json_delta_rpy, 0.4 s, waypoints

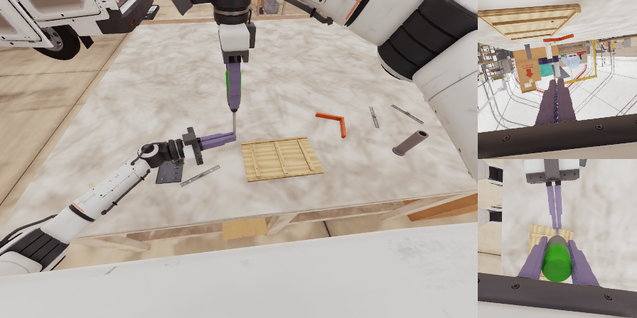R 521 -33 296, 0 1 -100, 100 4 0, 38. L 518 -23 147, 26 -96 -8, 96 27 0, 3. Base. Camera 141 -8 558, 56 -6 -82, -11 -99 0

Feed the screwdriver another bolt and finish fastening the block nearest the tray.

{"right": {"position": {"x": -0.4, "y": 0.0, "z": -1.5}, "grip": 0.22}, "left": {"position": {"x": -0.2, "y": 0.0, "z": 4.6}, "rotation": {"roll": -0.4, "pitch": -0.3, "yaw": 0.0}, "grip": 0.04}}
